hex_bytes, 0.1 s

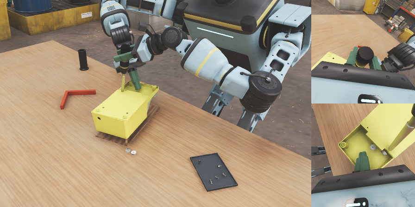R -70 547 1065, 32 83 -45, -81 0 -58, 0. L -125 389 991, -90 36 24, 19 -17 97, 32. Base. Camera 656, 0 51 86, 100 0 0

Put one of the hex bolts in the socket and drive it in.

800800800800800800FFF800800800800800800FFF800800800
